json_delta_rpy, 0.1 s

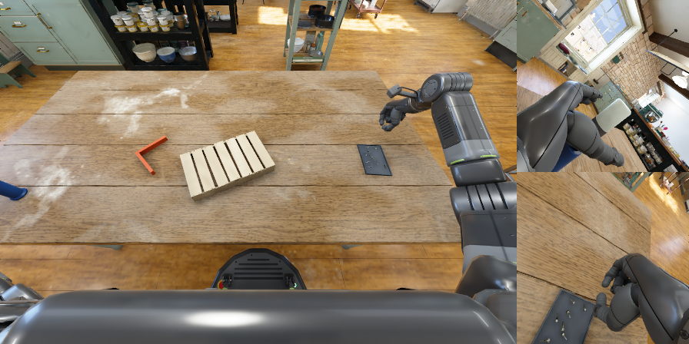R 594 -470 853, -15 2 -99, 98 -15 -15, 3, tips 18 34 107, 18 60 108, 6 43 74, -10 40 66, -21 39 59. L 351 845 936, 100 0 6, 1 -99 -14, 96, tips 15 12 123, 21 -104 125, 4 -106 125, -12 -107 122, -28 -103 103. Base. Head 0 53. Camera 104 1 1320, 53 0 -85, 0 -100 0

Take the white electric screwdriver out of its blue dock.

{"left": {"position": {"x": 12.3, "y": -0.2, "z": 0.7}}}
